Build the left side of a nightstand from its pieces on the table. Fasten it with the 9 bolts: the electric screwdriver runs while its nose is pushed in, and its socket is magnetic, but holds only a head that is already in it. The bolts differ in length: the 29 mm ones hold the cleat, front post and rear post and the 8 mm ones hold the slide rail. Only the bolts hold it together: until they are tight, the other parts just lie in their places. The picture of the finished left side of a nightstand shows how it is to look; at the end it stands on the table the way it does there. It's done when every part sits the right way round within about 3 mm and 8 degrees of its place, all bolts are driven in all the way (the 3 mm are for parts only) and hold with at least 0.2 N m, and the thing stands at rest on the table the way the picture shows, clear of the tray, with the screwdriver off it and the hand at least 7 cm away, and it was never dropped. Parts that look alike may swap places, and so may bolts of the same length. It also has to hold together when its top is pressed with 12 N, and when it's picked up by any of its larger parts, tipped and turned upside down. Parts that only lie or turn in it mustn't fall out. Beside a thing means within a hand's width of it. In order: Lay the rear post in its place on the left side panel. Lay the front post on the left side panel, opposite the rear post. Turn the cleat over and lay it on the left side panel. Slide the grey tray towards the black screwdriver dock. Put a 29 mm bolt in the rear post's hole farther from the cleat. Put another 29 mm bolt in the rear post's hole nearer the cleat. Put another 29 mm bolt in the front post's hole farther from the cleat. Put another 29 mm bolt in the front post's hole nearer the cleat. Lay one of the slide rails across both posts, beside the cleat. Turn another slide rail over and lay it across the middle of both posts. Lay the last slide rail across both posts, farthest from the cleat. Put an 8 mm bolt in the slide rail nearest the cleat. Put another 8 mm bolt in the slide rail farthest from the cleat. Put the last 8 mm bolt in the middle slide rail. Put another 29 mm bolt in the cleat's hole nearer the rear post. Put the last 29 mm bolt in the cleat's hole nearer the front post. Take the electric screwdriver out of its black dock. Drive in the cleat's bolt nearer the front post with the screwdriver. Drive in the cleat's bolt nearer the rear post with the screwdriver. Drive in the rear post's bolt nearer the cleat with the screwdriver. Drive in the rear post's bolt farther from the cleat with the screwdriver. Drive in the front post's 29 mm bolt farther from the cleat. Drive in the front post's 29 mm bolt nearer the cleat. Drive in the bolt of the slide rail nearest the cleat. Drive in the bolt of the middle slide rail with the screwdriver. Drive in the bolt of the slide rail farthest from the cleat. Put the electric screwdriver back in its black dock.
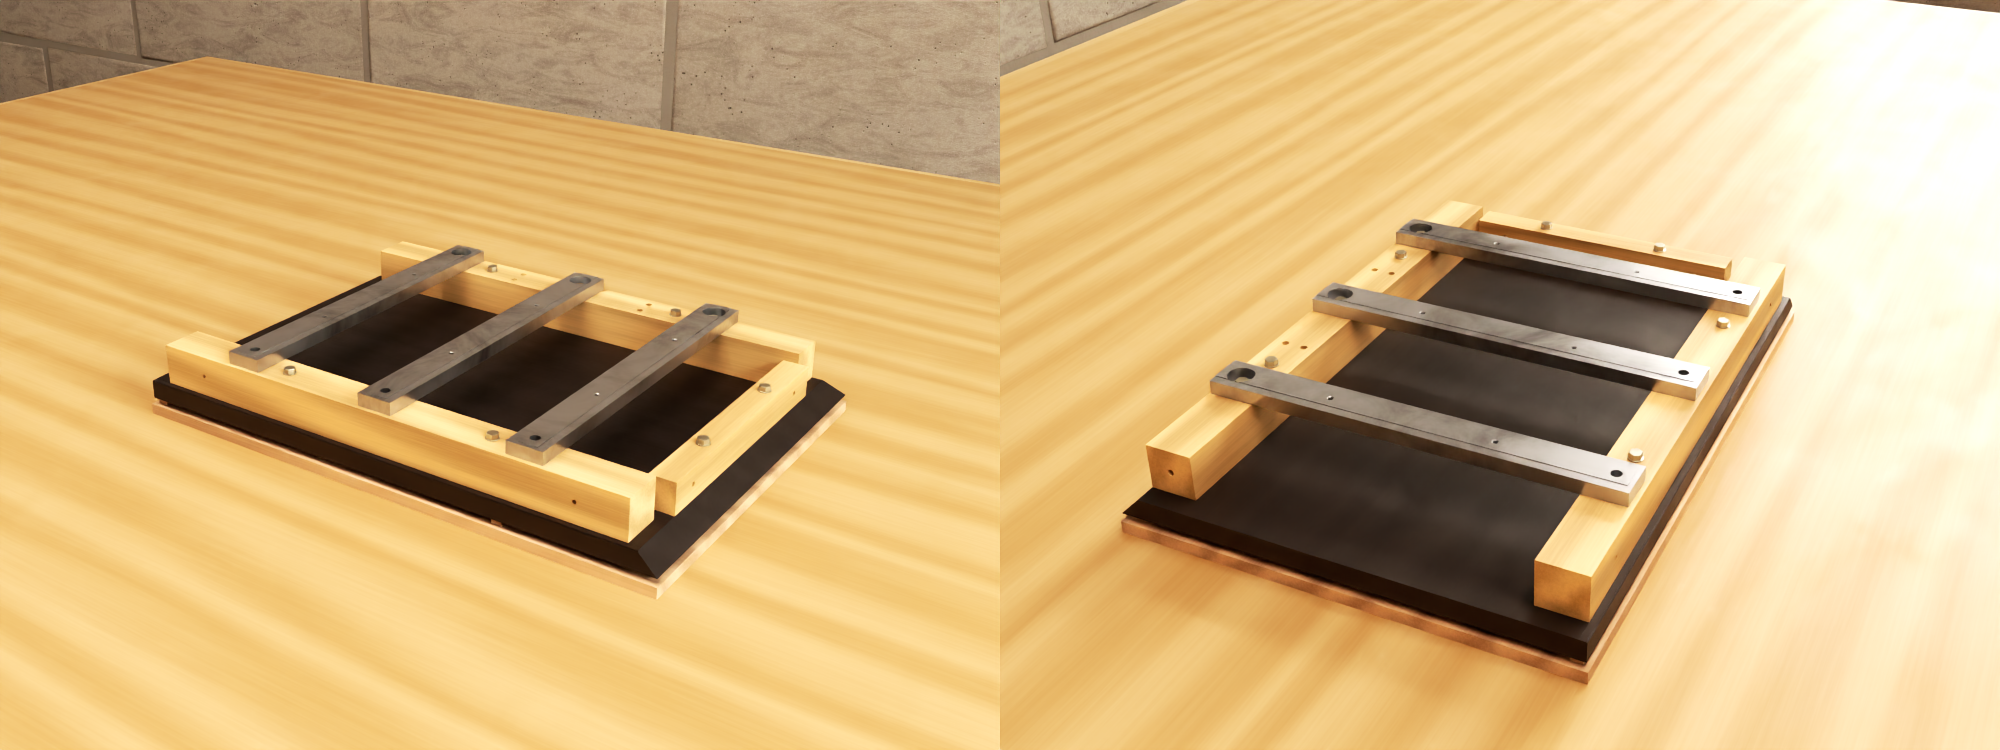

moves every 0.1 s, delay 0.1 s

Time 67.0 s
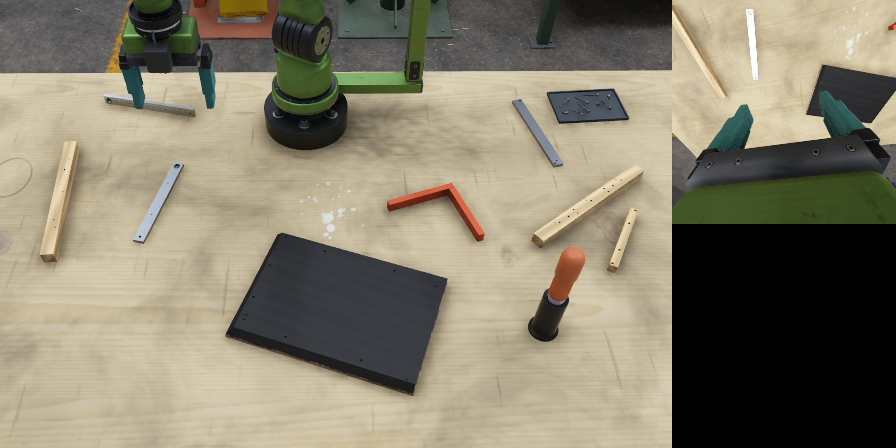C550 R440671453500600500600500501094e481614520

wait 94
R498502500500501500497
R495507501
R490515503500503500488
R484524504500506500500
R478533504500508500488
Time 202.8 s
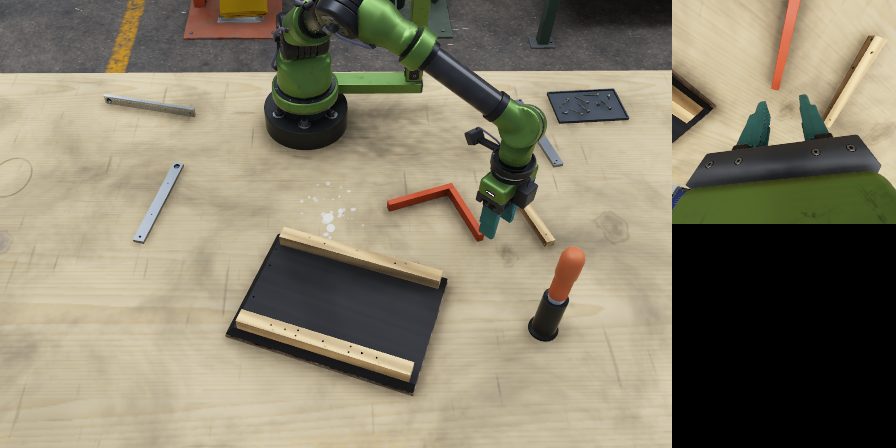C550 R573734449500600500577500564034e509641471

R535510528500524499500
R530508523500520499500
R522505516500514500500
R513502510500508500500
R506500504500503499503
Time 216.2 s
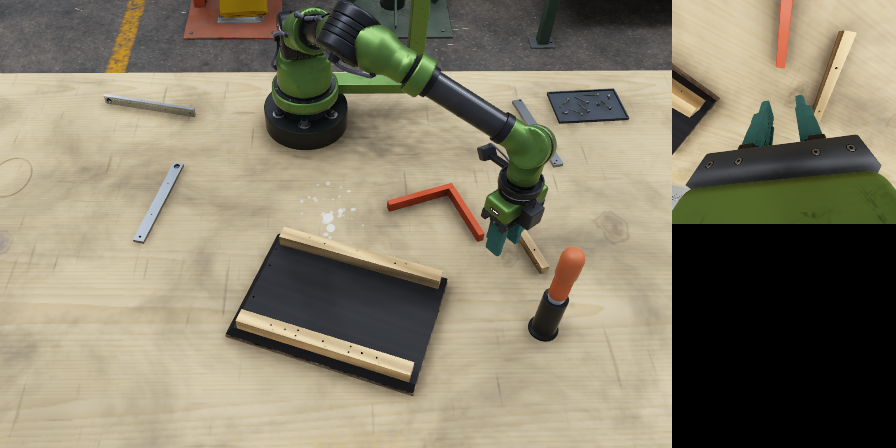C550 R572735438499600500582501557033e506648464

R522505518500519500500
R516503512500512500500
R508501505500506499500
hold
R500500500
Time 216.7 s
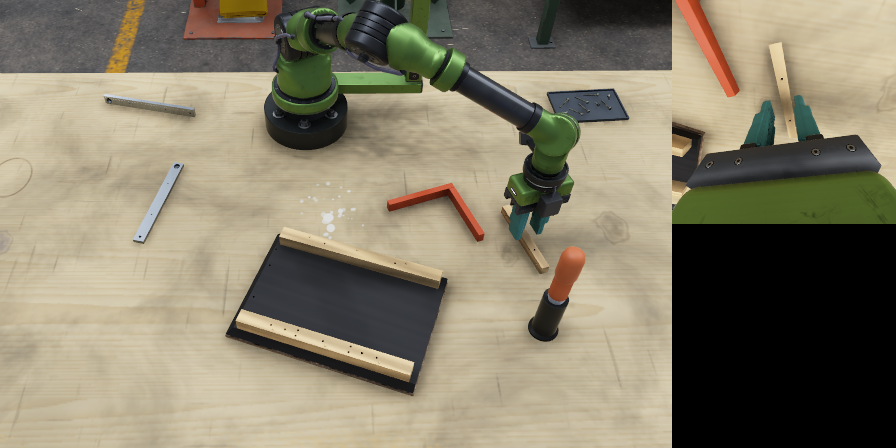C550 R583738447500600500595500531030e514650467

hold
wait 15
R500501500
R500504501e500504497
R500508501
R499512500
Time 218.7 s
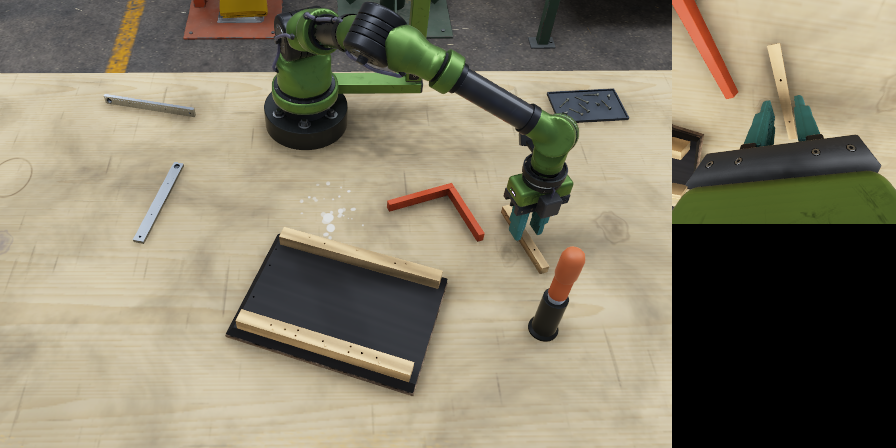C550 R583739447501600500595500531030e514650467

R499513500
R500511500
R501507500
R500503500
hold
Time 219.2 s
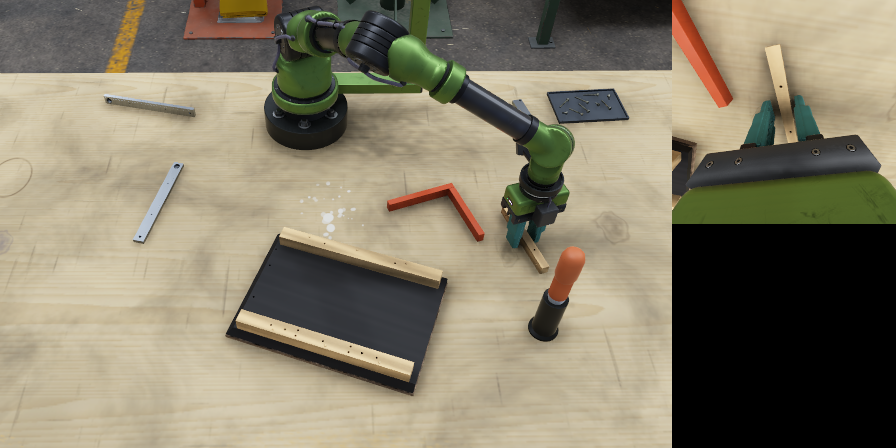C550 R583744447500600500595500531030e515653465

R500500500
R500500500500500500470
hold
hold
hold
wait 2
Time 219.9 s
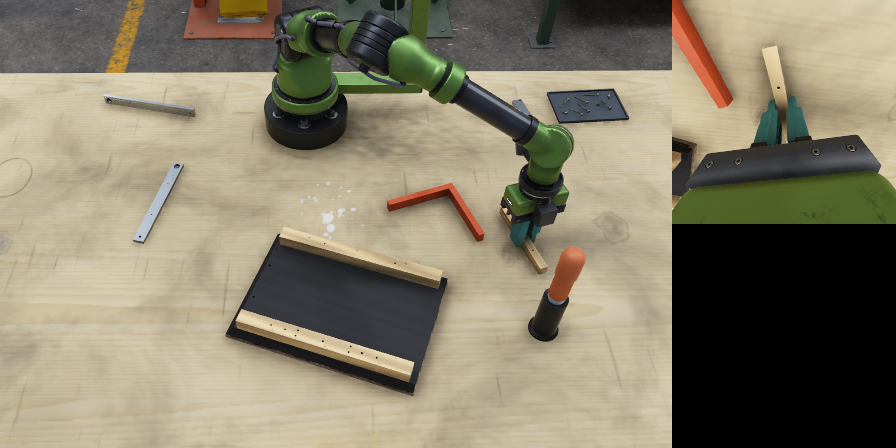C550 R583744447500600500595500531013e515653465

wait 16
R501498500
R502495500
R500488500
R497482500500499500500
R491478498500496500500
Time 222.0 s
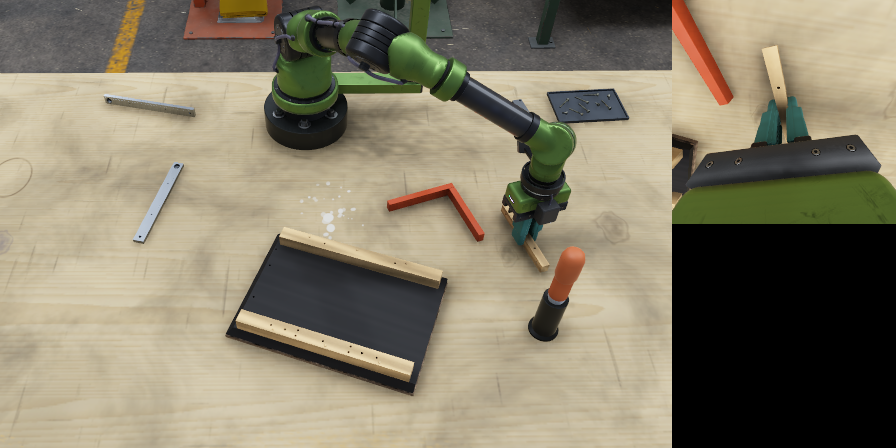C550 R583741447501600500595500531013e514651466

R483476496500491501500
R472477492500485501500e473484501
R463479489500479500500
R455482486500476500500
R452484487501474501500
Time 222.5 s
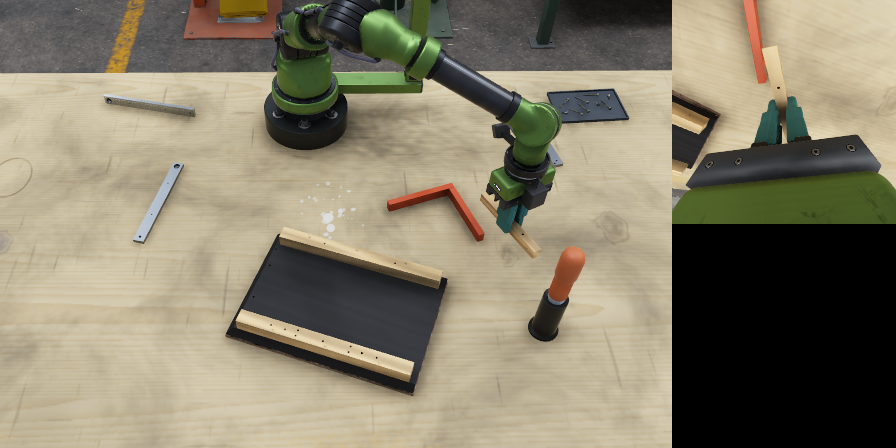C550 R571730444501600499586500550013e503643467

R450485488501473501500
R450486489500472501500e460487509
R450489490500471501500
R448492490500469501500
R448495490501467501500
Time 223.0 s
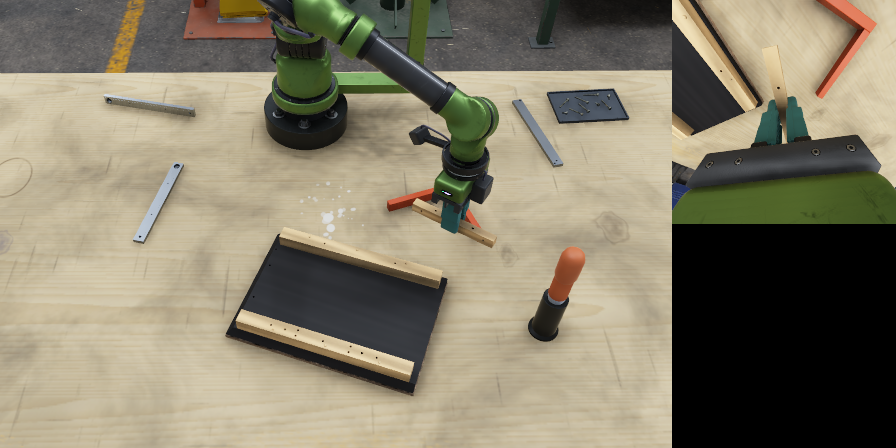C550 R545722437500600499551500586013e482635472

R449497490501467501500e464498511
R449499490500466501500
R448501489500465500500
R448501488500464500500
R447501488500463501500e468506511
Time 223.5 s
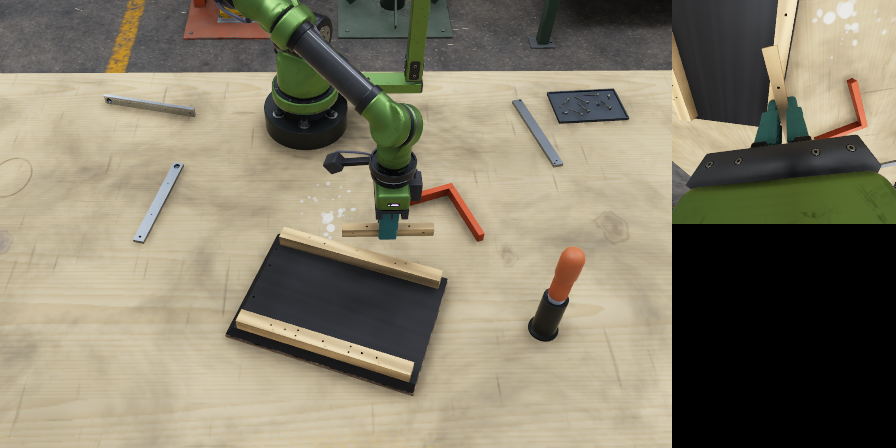C550 R515721431500600500486500599013e459634479

R447503489500463501500
R448505490500464501500
R448509490500465501500
R448513489500465500500
R452514490501467500500e475516505
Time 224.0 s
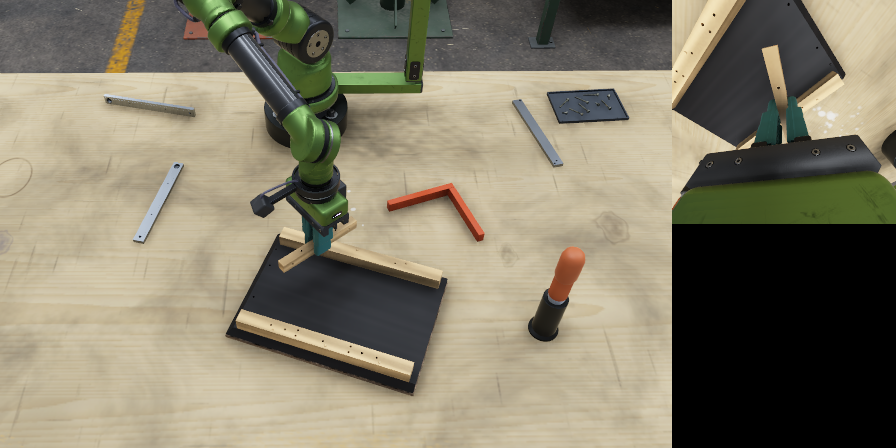C550 R487724425500600500428500569013e444639485

R458511492500471501500
R468508494500478501500
R478505497500485500500
R488503499500492500500
hold
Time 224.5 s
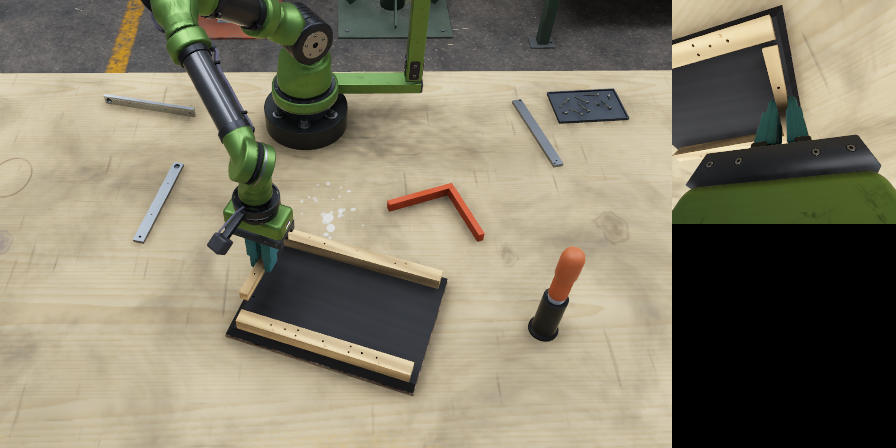C550 R470728422500600500407500536013e437643487

hold
hold
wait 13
R500503500
R501508501
R502514502
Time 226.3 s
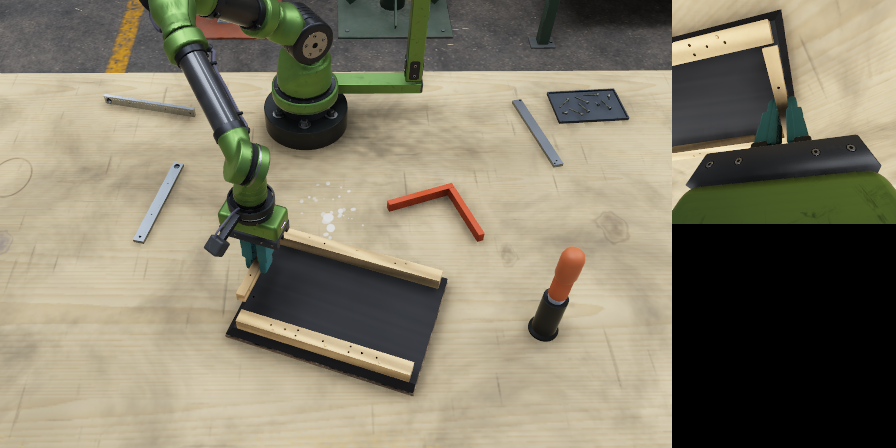C550 R469729421500600500406500533013e437643487

R502518501
R502517500
R501514499
R499509499
R499505499
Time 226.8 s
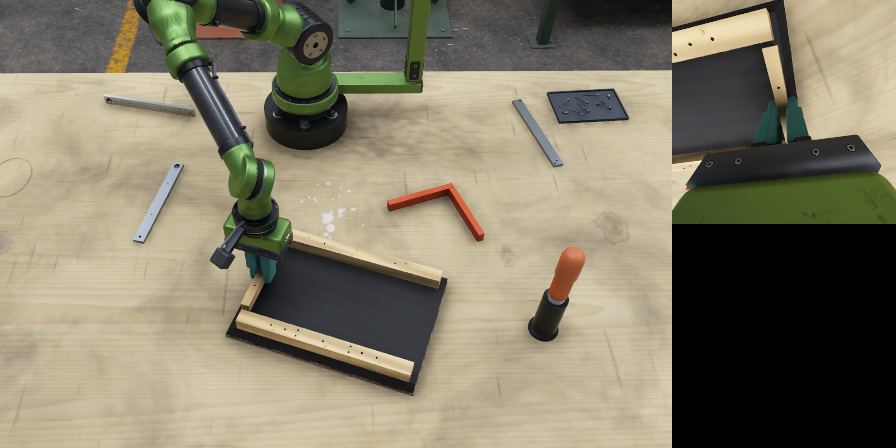C550 R470737422500600500406500533013e436647484

R500503499
R499504499
R499504499e496505499
R499504499
hold
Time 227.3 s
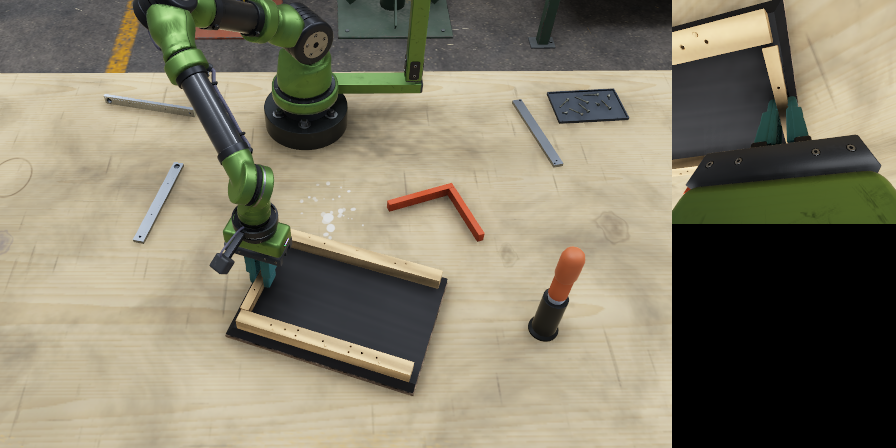C550 R469739421500600500406500533013e436648483

R499505499
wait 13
R499504500
R498503500
R498501500
R497500500
R497500499
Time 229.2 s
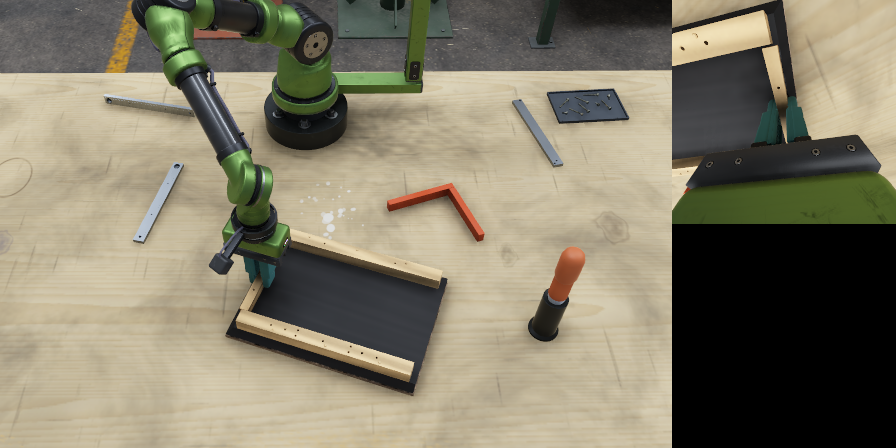C550 R469739421500600500406500534013e435648483

R497501499
R499502499
R499503500
R499504500
hold
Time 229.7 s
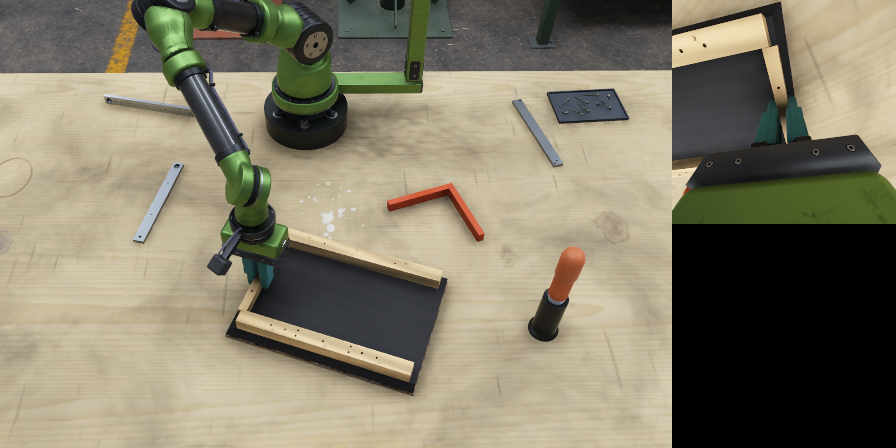C550 R469739421500600500406500533013e435649483

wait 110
R499503500500500500515
R499503500500500500514
hold
hold
hold
R500497500
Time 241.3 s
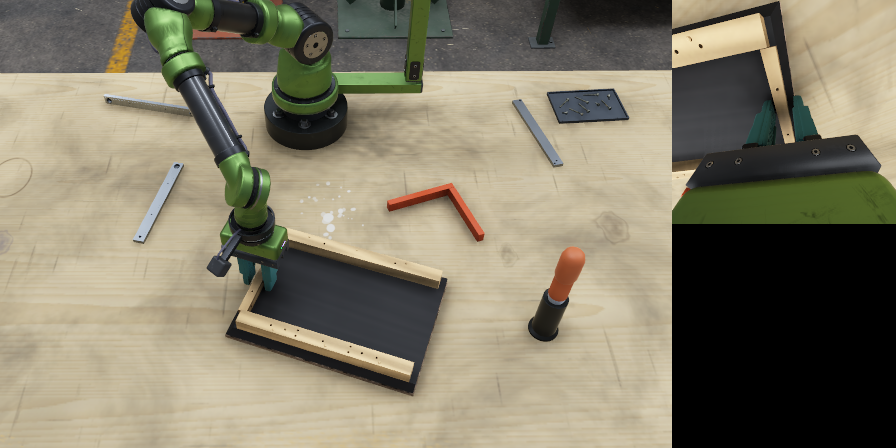C550 R468740421500600500406500533027e435649483

R500494500
R503489500500501500500
R507485501500502500500
R518484503500503500500
R529488504500505500500
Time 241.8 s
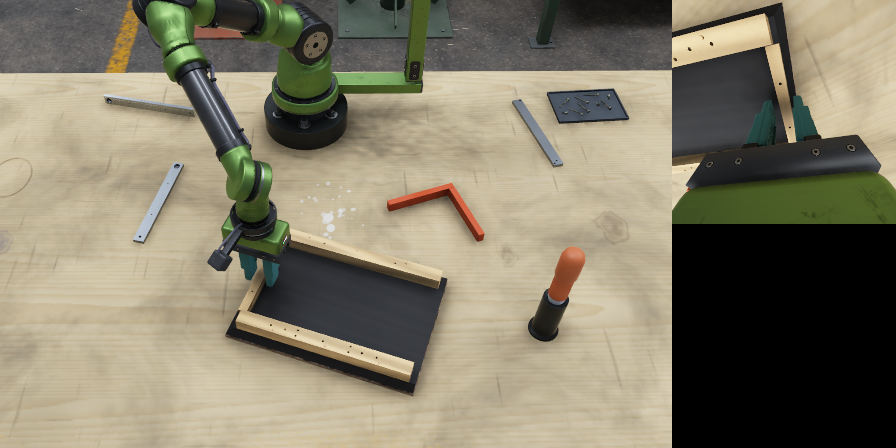C550 R470735421500600500406500535027e437646484

R540493507500508500500e514495491
R548498510500509500500
R551500511500509500500
R552499510500510500500
R551499512500510499500e523499484
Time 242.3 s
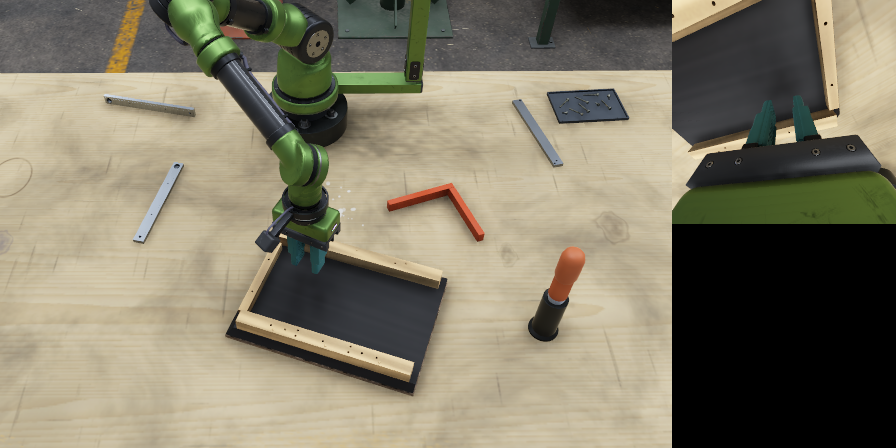C550 R494733426499600500412500548027e448642477

R552499514500510499496
R550499516500510500500
R547499518500510500492e526499487
R546499520500510499500
R547499523500511499496
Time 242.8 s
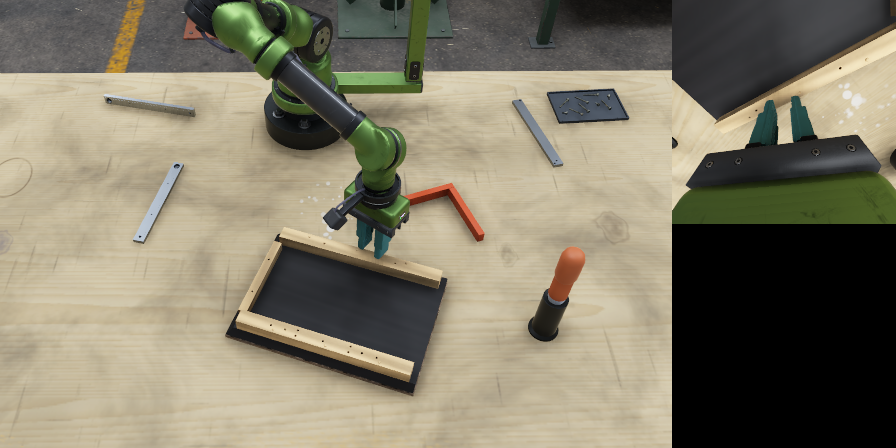C550 R518732433499600500422500562019e459642471

R548498525500511500500
R548498526500510500500e532501491
R546498527500510499500
R542498530500510499497
R540499532500510500507
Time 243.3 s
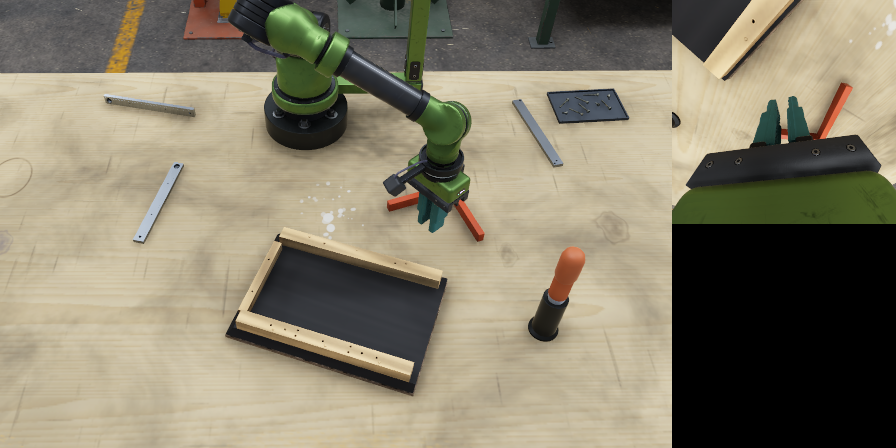C550 R543731447500600500435500576015e475641467

R539502534500511500500
R537502536500511499500e531503499
R535500539500510499500
R534500541501510500500
R534501541501510500500
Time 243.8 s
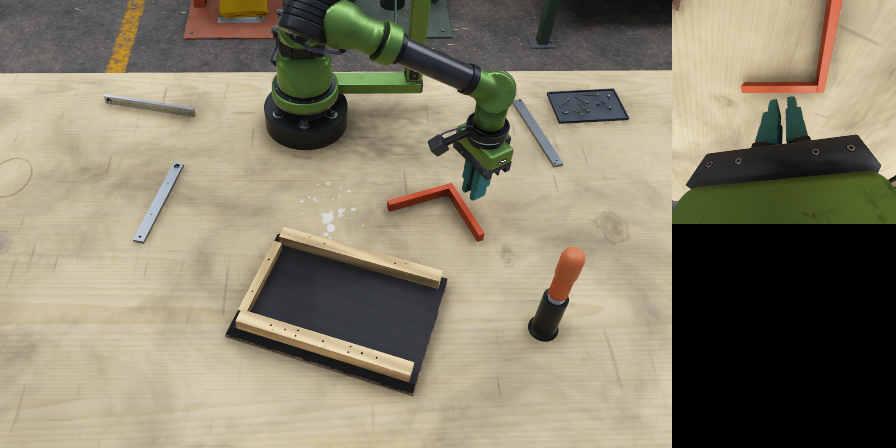C550 R565731468500600500452500588012e496641467

R534501540500510499500
R535499539500509499500e535505508
R536497538500508500500
R538496537500508500500
R538497537500508499500
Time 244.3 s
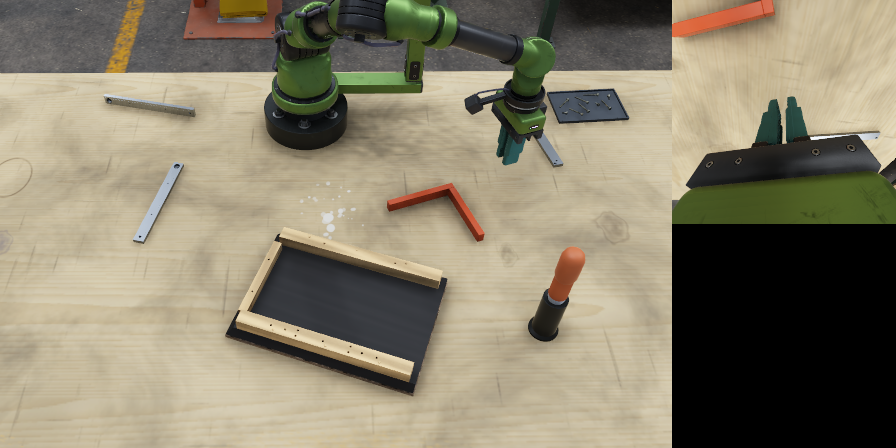C550 R581731487500600500467500594012e512643471

R538500537500507499500
R539500537500507500500e538515518
R541499537500507500500
R541499537500507499500
R540499536500507499500
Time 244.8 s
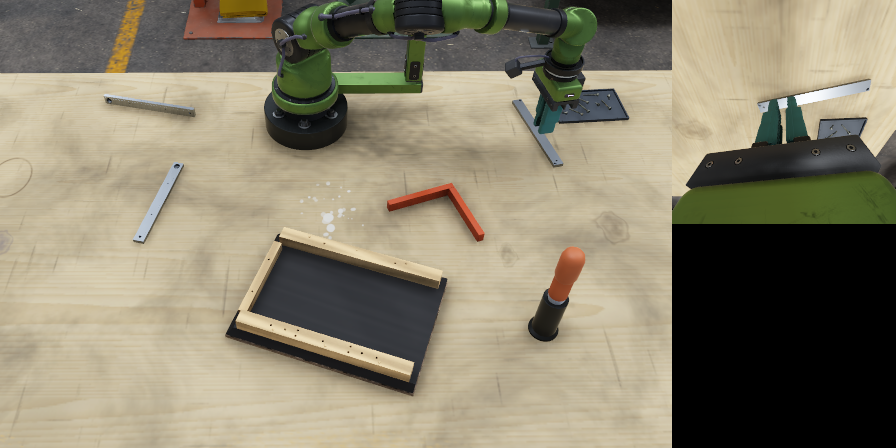C550 R604730509499600500481500598012e537651485

R536499533500506499500
R532499530500505499500e526519526
R523500522500504499500
R514500514500503499500e511513510
R507500506
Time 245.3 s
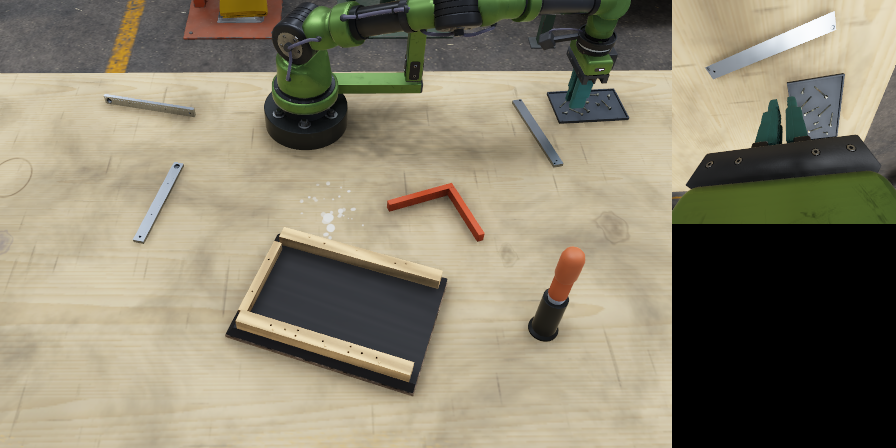C550 R620730524500600500491500600012e549658497

R503499502
hold
hold
hold
hold
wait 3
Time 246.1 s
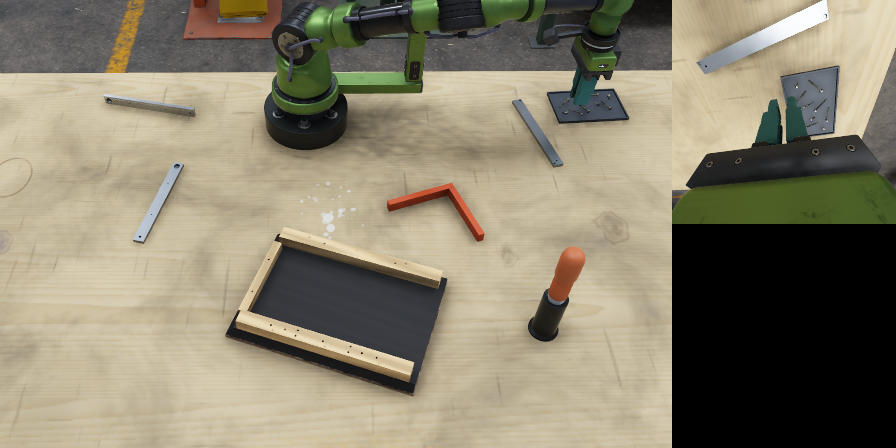C550 R621730526500600500492500600012e550660498

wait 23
R500503500
R500507500
R499513500e502511494
R499518499
R499522499
R499522499
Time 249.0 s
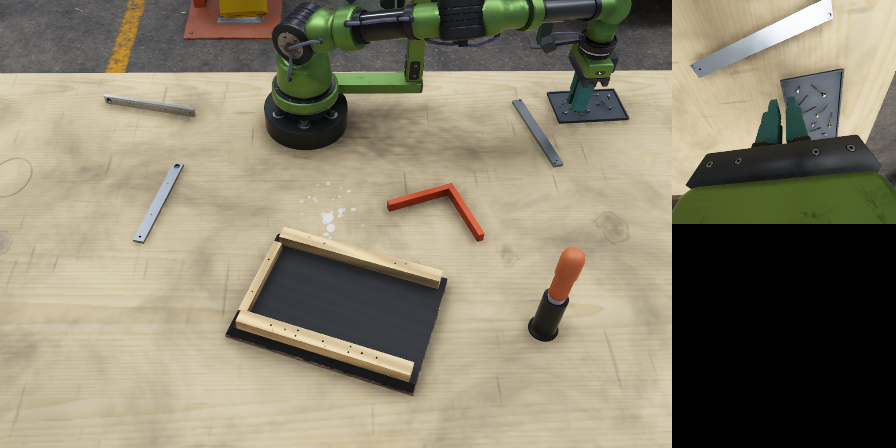C550 R621735525500600500492500600012e551663496

R500519500e503513496
R500513500
R500508500
R500505500
R500503500
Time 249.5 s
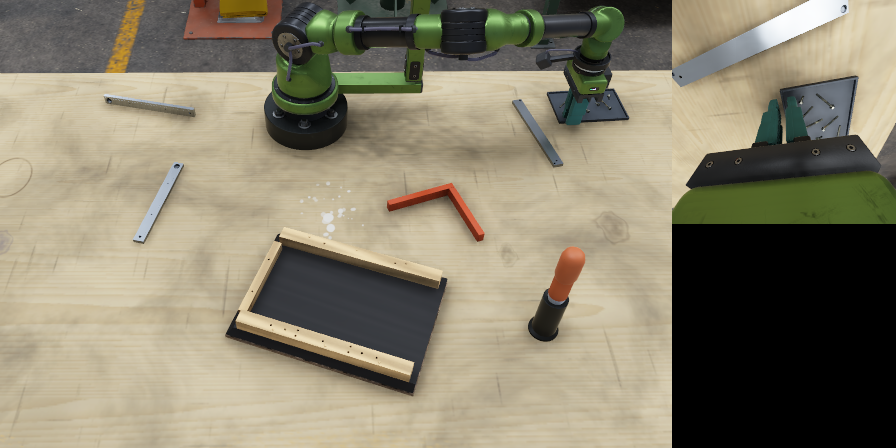C550 R621744525500600500492500600012e552668495

hold
hold
R500500500500500500488
hold
hold
hold
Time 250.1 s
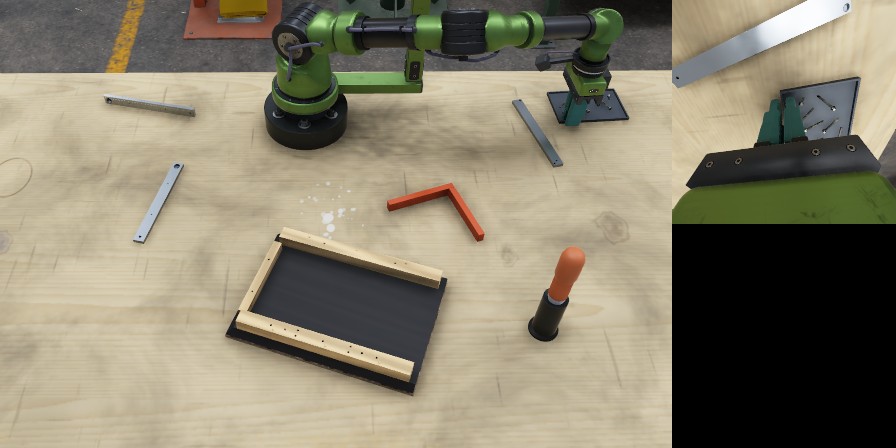C550 R621744525500600500492500600003e552669495

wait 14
R500500499
R500500498
R501500495
R501500493
R501500492
R501500492
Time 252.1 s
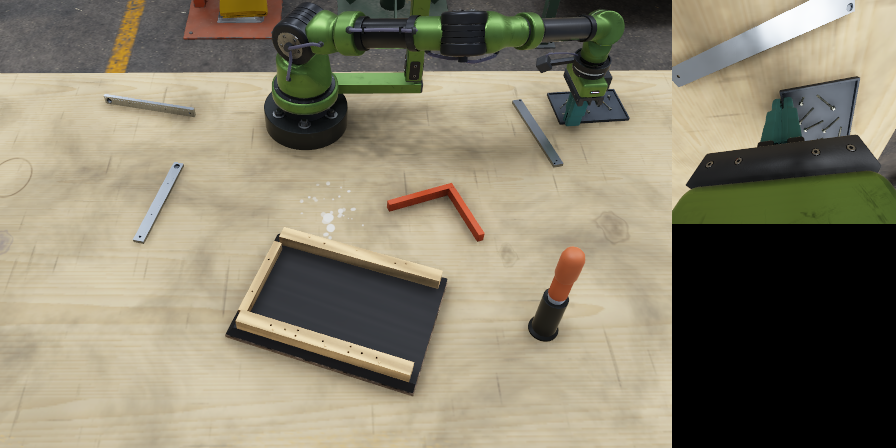C550 R621744524500600501491499600003e552669494

hold
hold
hold
hold
hold
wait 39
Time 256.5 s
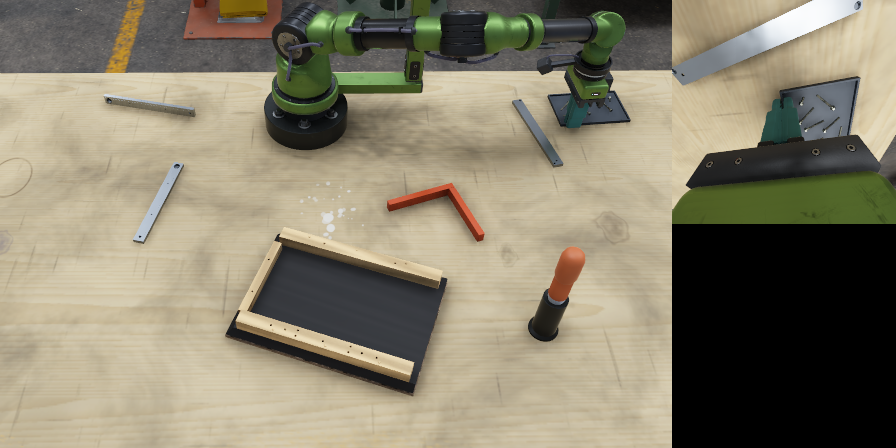C550 R621744523501600500491500600003e552669494

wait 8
R500500497500502500500
R500500495
R501501493499503500500
R501500490499504500500
R501500485499506500500
R502500480499507500500
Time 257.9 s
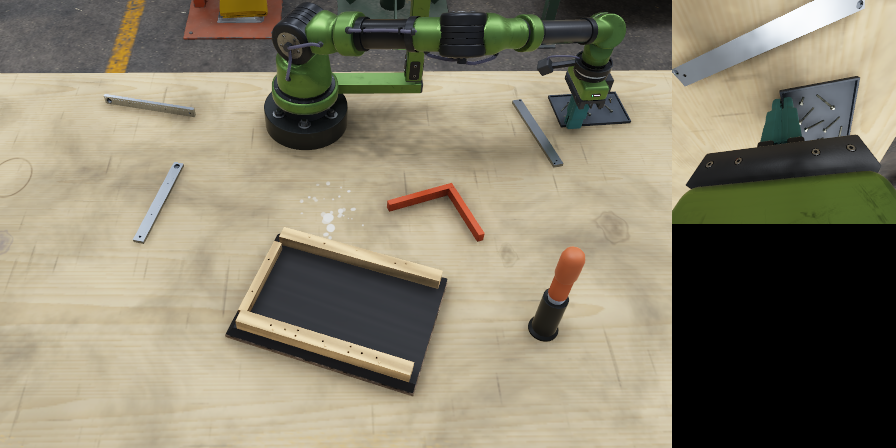C550 R621744522500600501492499600003e551669493

R503500476499508500500
R503500472498510500500
R502500469498511500500
R501500467498512500500
R502500467498513500500
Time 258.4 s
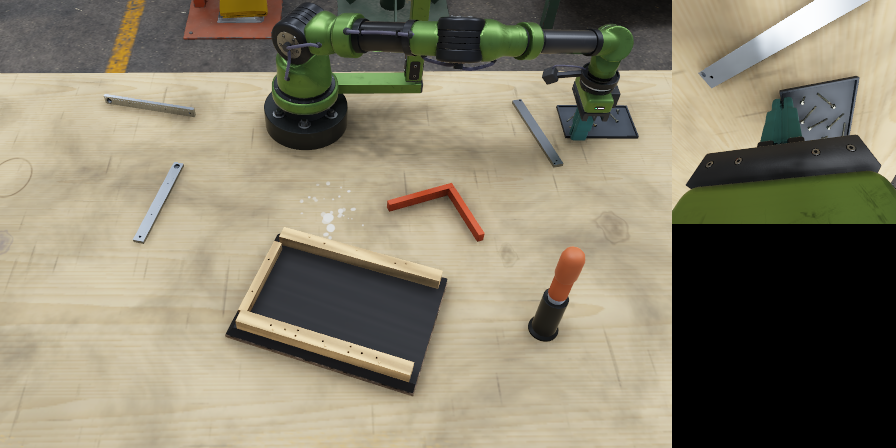C550 R622744511500600502504498600003e549669489

R502500467498514499500
R502500467498515499500e495504490
R500499467498516499500
R497499469499516500500
R495499469499517500500
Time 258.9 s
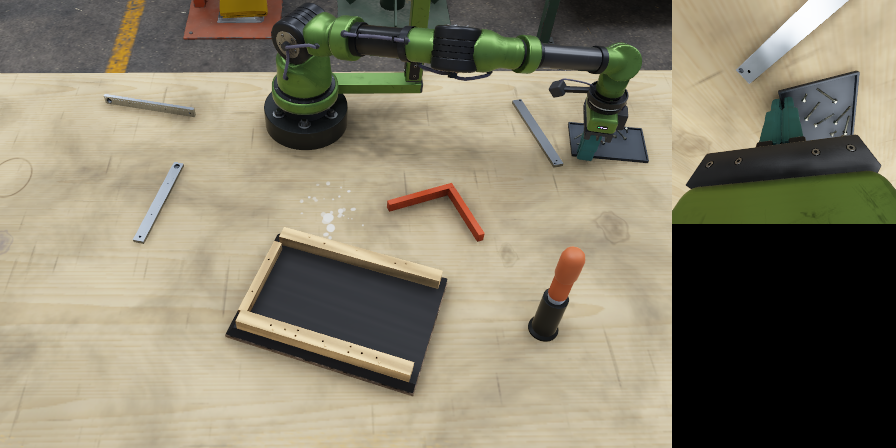C550 R622744499500600501523499597006e548670485

R495500471499517500500
R495500470498517500500
R494500470498518500500
R491499472498518500500
R489499473498519500500
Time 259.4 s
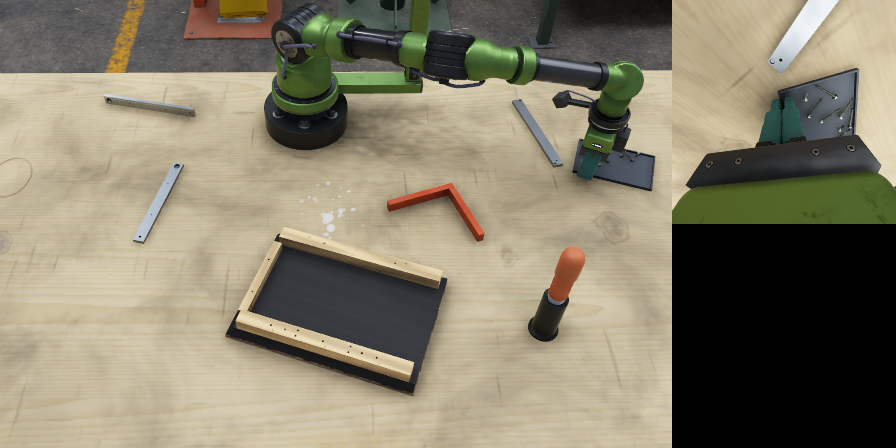C550 R619744485500600501549499587006e543670480

R487499475499519500500e488498487
R485499476499520500500
R483499480499520500500
R481499483499521501500
R479499485499521500500
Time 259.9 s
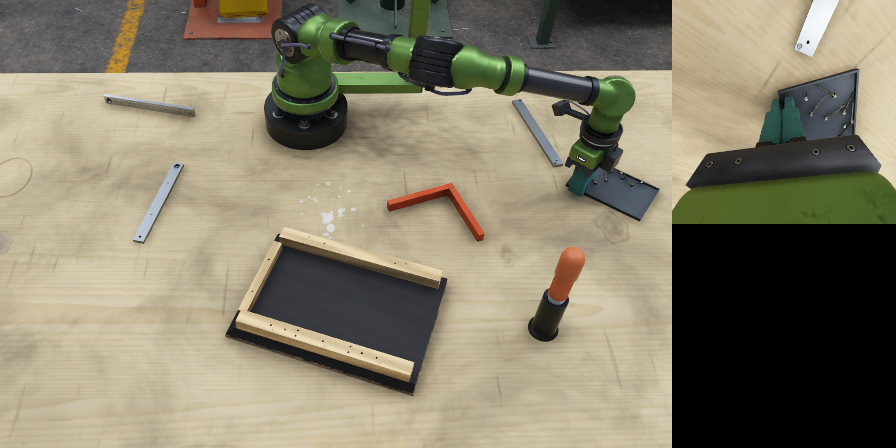C550 R612744476501600501573499569006e536667473

R477496487499522501500
R475497490499522501500e479491487
R475498494500521500500
R475498500500519500500
R475497501500519500500
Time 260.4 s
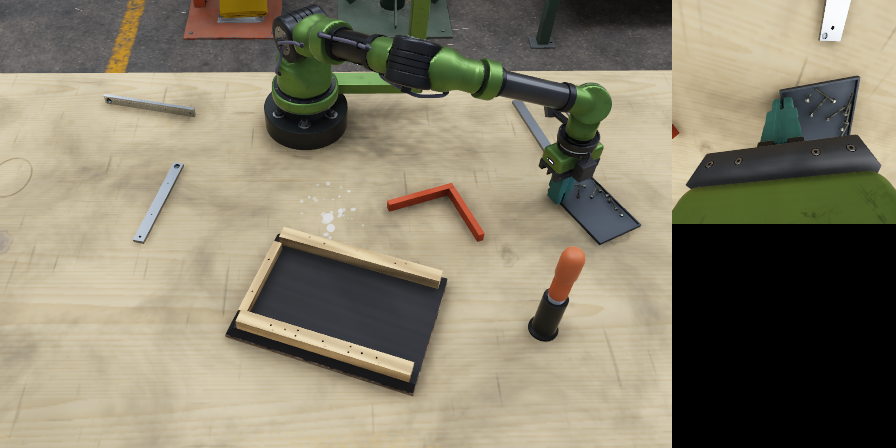C550 R601744472501600500592499540003e526662467

R475498504500518500500
R476498506500517500500
R476499508500517501500
R476499510500516501500
R477498512500515501500
